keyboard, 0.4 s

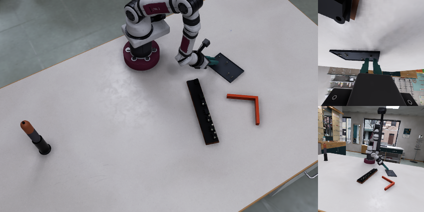R 240 1156 921, 63 64 44, -57 0 82, 12. Camera 1184, -1 86 51, 100 1 0

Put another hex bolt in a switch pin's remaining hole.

> f7 s1
